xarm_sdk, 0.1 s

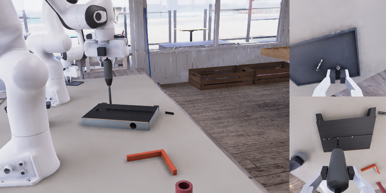R 340 -13 263, 1 3 -100, 85 -53 0, 38. L 111 771 16, 0 0 -100, -72 69 0, 9. Camera 260 -1189 486, 19 93 -31, 98 -21 -4
right.set_servo_cartesian([340.2, -12.9, 263.1, -179.8, -1.7, 57.9])
right.set_gripper_position(400)
left.set_servo_cartesian([110.7, 770.8, 16.0, 179.8, -0.2, -133.8])
left.set_gripper_position(97)

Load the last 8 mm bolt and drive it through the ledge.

right.set_servo_cartesian([340.2, -13.0, 264.2, -179.8, -1.7, 57.9])
right.set_gripper_position(0)
left.set_servo_cartesian([110.7, 770.9, 16.1, 179.8, -0.2, -134.3])
left.set_gripper_position(65)
